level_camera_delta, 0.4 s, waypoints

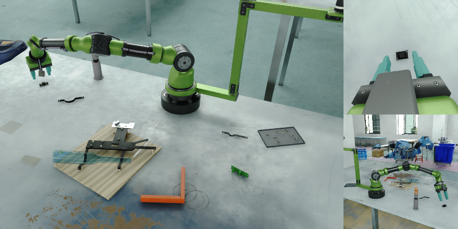R -603 722 1284, -26 87 42, 84 -1 54, 57. Camera 787, 0 60 80, 100 0 0

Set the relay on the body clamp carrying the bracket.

R496509500500501500500
